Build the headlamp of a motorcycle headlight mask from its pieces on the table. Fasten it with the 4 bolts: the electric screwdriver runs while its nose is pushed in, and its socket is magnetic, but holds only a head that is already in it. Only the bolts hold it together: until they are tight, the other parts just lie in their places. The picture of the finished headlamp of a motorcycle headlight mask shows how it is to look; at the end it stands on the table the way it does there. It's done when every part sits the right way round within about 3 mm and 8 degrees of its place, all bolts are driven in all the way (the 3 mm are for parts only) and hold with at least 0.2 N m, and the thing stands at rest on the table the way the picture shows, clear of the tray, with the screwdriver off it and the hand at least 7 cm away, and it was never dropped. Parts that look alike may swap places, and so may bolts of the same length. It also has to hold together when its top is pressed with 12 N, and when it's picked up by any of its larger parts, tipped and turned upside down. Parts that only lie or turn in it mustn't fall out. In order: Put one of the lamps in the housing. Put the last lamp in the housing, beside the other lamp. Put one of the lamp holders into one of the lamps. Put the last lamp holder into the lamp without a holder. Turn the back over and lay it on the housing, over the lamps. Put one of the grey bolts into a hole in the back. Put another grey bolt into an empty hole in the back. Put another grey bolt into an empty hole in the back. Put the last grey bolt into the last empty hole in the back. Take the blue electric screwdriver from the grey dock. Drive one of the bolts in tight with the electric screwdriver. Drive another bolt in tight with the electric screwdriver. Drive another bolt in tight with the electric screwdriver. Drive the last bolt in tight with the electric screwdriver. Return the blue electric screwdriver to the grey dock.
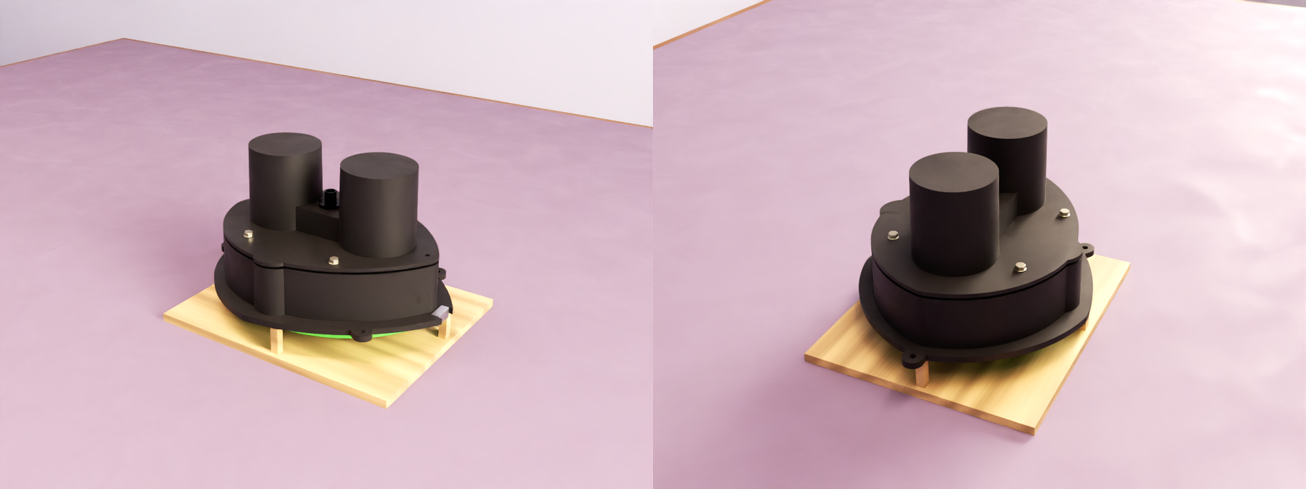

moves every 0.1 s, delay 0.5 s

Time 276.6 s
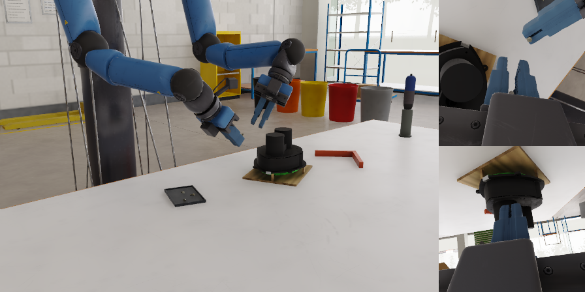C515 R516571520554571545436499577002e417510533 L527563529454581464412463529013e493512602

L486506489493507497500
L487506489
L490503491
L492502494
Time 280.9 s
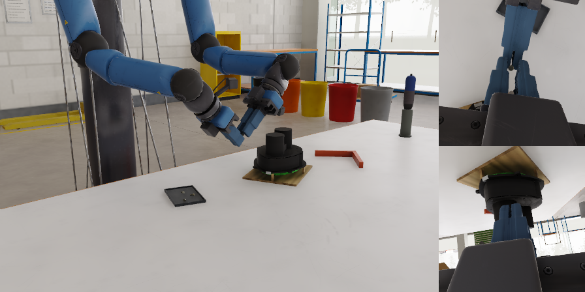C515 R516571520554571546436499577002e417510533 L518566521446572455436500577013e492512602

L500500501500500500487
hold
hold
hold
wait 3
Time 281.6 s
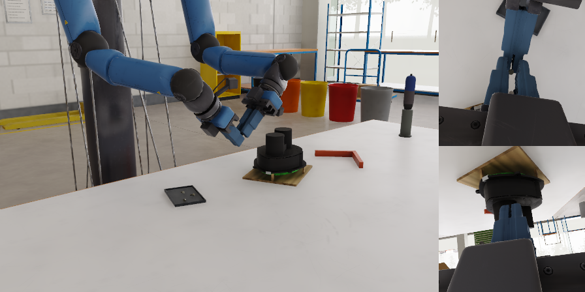C515 R516571520554571546436499577002e417510533 L517567520446572455436500577013e492512602

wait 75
R500500500500500500514
R500500500500500500509
hold
hold
R499498500 L500499500
R496495497 L503495502
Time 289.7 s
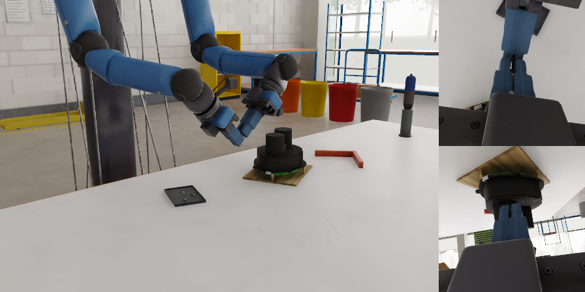C515 R516571520554571546436499577002e417510533 L517567520446572455436500577006e492512602

R493493493499499499500 L507492506500498500500
R488494489493494496503 L510492511502490500500
R484498486487487494500 L510493515503480501500
R485503488483481492500 L509496515503472500500
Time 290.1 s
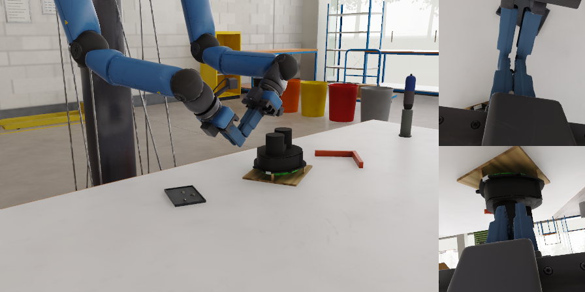C515 R516571520554571546436499577011e417510533 L517567520446572455436500577006e492512602

R488506490479476490500 L508499514504467500500
R490507492478473490503 L507500512505465500500
R491507492479473490496 L507501511505465500500
R492506492479472490500 L507502510504465500500
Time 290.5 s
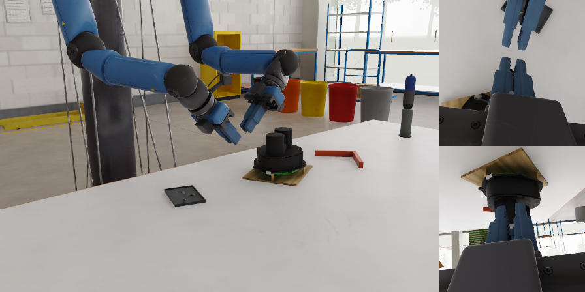C515 R512569516554572544431507572011e415511534 L520564524451572451428498570006e490513604

R492505493479472491500 L507503510504465500500
R493505493480471492500 L507505510504467500500
R493505494481471492500 L506507510504469500500
R493505494482471492500 L505508509504471500500
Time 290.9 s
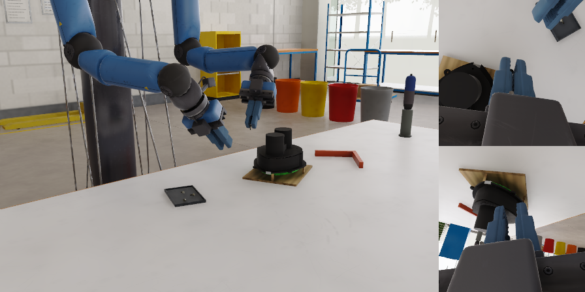C515 R506572512550577540414537536014e413511534 L524563530480576439404495526006e476515616

R492506494482470493500 L505508508504472500500
R492506494482469494500 L504509507503473500500
R493505494483469494500 L503510506503474500500
R493504494484469494500 L503511506503476501500
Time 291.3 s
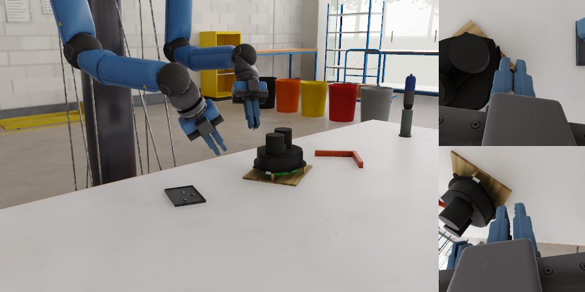C515 R503574508545581537417553484009e413511533 L527565535511580441403495474006e466514627

R493505494484468494500 L503511506503478501500
R493505493485467495500 L503511505502483500500
R493505493486467495500 L502511503501490500500
R493505494486467495500 L502511501
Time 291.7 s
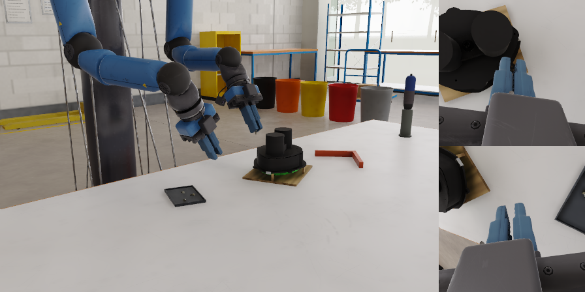C515 R499577506538586533442550436009e413511533 L529569538534583455422498437006e466513632

R492506494487467496500 L503510500
R492505494487467497500 L503509499
R492505493488467497500 L502507499
R492505492489466498500
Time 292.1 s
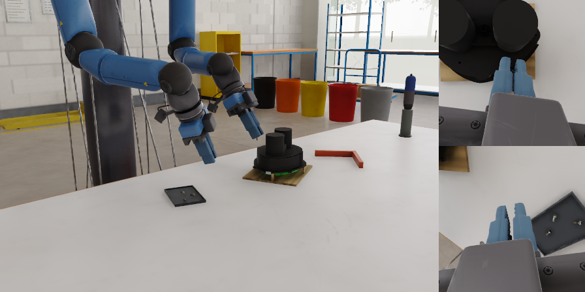C515 R497579503531590530486536408009e414511533 L530574540544584469443500418006e470514630

R492505492490465498500 L500501500
R491505493491465498500
R490506493492465499500
R489507492493465500500
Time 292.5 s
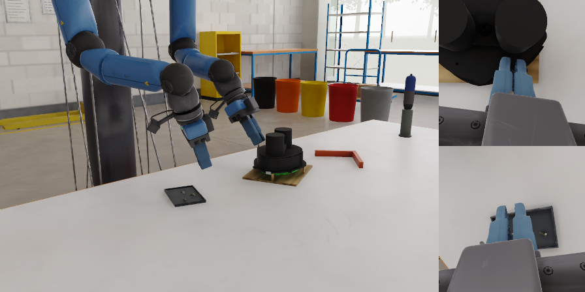C515 R493582500523594526536516408009e415511532 L531578540545584470445500417006e471514629

R489507491494466501500
R490507491496469502500
R490508493498474502500
R490509493499483502500
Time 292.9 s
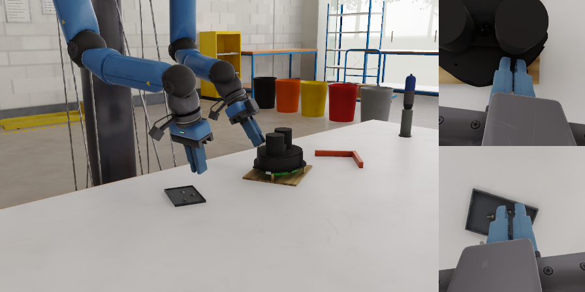C515 R489584496514596522578502438009e417510531 L531579540545584470445500417006e471514628

R491510494500492501500
R494510496
R496509498 L499500500500499500500
R499505499
